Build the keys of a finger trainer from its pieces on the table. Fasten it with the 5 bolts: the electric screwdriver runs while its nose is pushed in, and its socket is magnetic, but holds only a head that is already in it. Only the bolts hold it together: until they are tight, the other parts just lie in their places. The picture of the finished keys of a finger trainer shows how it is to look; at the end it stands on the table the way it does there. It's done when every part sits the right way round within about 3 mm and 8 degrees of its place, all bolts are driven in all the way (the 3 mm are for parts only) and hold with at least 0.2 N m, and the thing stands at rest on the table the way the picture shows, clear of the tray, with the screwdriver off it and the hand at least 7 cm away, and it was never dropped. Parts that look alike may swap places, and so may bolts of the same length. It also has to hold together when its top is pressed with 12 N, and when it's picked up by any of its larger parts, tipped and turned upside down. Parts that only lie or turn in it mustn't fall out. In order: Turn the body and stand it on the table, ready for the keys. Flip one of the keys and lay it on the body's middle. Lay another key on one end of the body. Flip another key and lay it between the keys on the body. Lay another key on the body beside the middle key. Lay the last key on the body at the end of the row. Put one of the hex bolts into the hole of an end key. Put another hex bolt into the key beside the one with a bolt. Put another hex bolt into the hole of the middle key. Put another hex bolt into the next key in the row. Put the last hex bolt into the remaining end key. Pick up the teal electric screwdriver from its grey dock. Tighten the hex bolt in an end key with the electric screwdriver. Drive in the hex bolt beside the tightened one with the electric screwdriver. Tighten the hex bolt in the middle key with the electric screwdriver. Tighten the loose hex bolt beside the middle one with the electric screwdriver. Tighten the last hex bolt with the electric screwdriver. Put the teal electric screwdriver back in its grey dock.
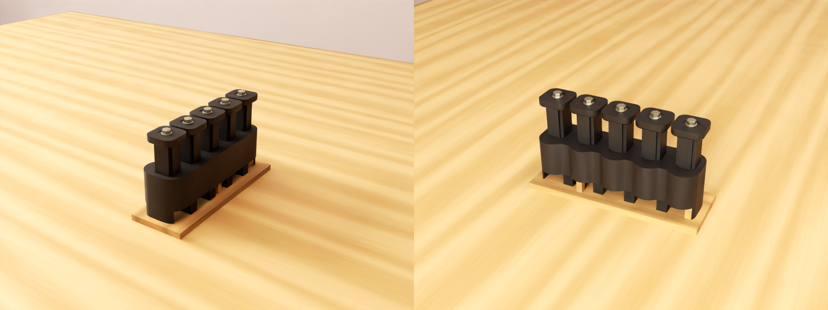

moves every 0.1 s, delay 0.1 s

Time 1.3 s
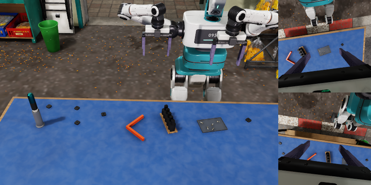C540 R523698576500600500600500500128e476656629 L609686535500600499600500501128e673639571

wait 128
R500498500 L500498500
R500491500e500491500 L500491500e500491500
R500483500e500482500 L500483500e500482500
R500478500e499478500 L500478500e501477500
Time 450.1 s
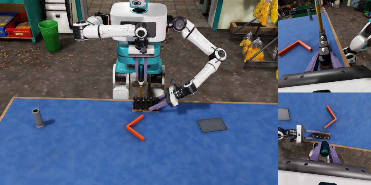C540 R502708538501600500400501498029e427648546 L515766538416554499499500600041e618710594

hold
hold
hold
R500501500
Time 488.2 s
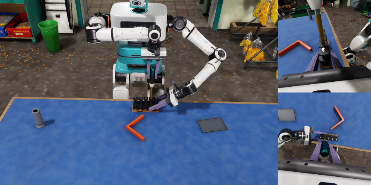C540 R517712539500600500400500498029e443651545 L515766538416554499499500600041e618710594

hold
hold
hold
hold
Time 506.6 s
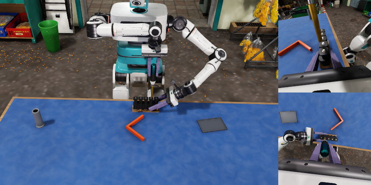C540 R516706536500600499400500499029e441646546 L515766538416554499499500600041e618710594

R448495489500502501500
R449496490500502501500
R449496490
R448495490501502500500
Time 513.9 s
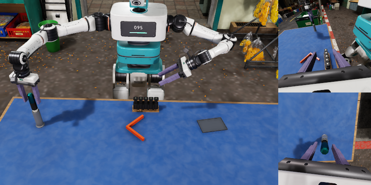C540 R361726500500600500402500519063e374665574 L527714538416554499498500600072e630686597

R500459500
R500460500
R501464500
R501473500
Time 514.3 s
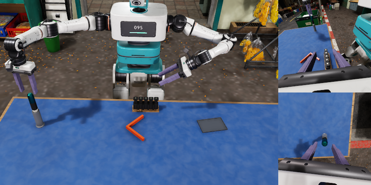C540 R361708500500600500402500519063e377658572 L527714538416554499498500600072e630686597

R500483500
R499492500
hold
hold
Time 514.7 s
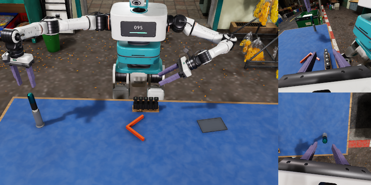C540 R361700500500600500402500519063e379654570 L527714538416554499498500600072e630686597

hold
hold
hold
hold
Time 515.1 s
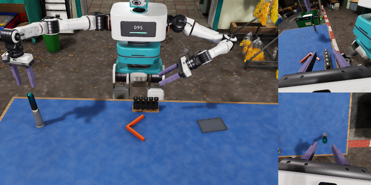C540 R361700500500600500402500519063e380654570 L527714538416554499498500600072e630686597

hold
hold
hold
hold
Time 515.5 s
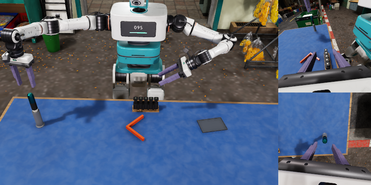C540 R361700500500600500402500519063e380654570 L527714538416554499498500600072e630686597

done
